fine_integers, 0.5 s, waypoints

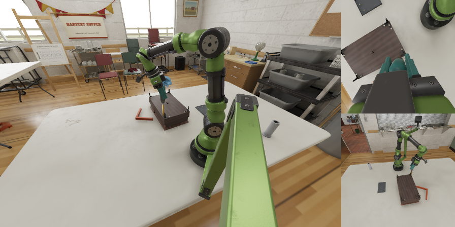R 293 -99 250, -31 -20 -93, -54 84 0, 39. Camera 16 421 561, 33 -73 -60, -91 -41 0
29300,-9945,24953,7805,-26584,1500,3853

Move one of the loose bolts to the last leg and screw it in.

29258,-9880,25695,7807,-26553,1511,2853
